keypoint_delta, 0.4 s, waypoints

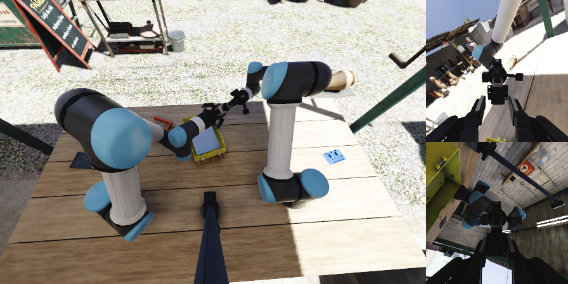R 78 627 576, -65 -24 -72, 54 -82 -21, 31. L 35 612 531, 65 24 72, 54 53 -66, 40. Camera 847, 0 87 50, 100 0 0

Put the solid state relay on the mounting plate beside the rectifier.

R500500500516475494483524506 L511503510502504497498499503
